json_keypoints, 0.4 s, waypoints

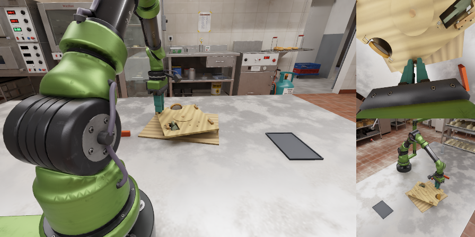R 473 -63 59, 0 0 -100, -95 31 0, 11. Camera -174 -122 314, 90 -2 -43, -3 -100 -1
{"arm": {"points": [472.2, -62.3, 179.4, 487.6, -67.4, 59.5, 457.8, -57.7, 59.3]}}

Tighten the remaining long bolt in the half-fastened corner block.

{"arm": {"points": [477.5, -61.5, 179.3, 492.5, -57.3, 59.3, 462.2, -67.3, 59.4]}}
